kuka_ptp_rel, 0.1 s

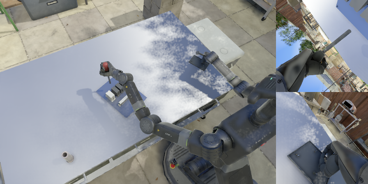R joints 40 24 -21 78 -1 -83 65, 609 -361 11, 9 2 -100, 62 -79 4, 0, tips 17 39 106, 19 52 108, 7 45 63, -10 43 56, -22 41 51. L joints 63 27 -28 53 -5 -38 -50, 774 470 224, 49 85 -17, -83 52 19, 0, tips 35 -63 103, 20 -36 71, 5 -35 70, -9 -30 66, -22 -29 64. Torso joints 256. Base. Camera 28 654 1244, 41 -28 -87, -50 -86 4

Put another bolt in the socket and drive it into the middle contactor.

R: PTP_REL {A1 -0.58, A2 1.06, A3 -0.39, A4 3.18, A5 2.98, A6 0.18, A7 -4.35}
R: GRIP(0.5)
